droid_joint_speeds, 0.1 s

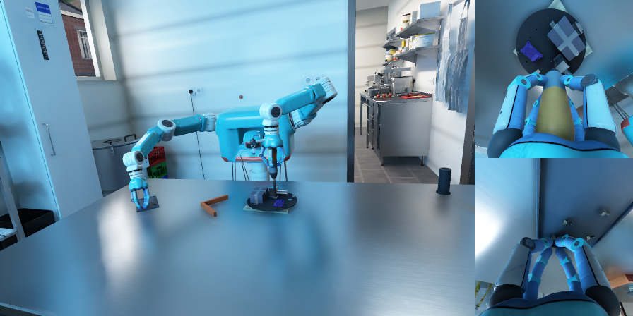R joints 90 46 -110 40 -44 55 84, 676 -356 19, 24 21 -95, -12 98 19, 11, tips 0 -11 123, 12 0 124, 0 13 123, -12 0 124. L joints 115 54 -104 85 -60 78 -45, 525 207 170, -3 -2 -100, 0 -100 2, 27, tips 0 22 122, 20 0 122, 0 -18 122, -19 0 122. Torso joints 323. Base. Camera 1597 447 483, -91 -33 -24, -32 94 -9

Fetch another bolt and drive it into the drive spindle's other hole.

[0.00, 0.01, 0.00, 0.01, 0.00, -0.01, 0.01, 0.98, 0.000, 0.028, 0.001, -0.024, 0.000, 0.001, 0.000, -0.032, 0.002, 0.021, 0.000, 0.002, -0.02, -0.01, 0.00, 0.01, -0.01, -0.02, 0.01, 0.90, 0.000, 0.000, 0.000, 0.000, 0.000, 0.010, 0.000, 0.000, 0.000, 0.000, 0.000, 0.000, 0.000, 0.000, 0.000, 0.00]
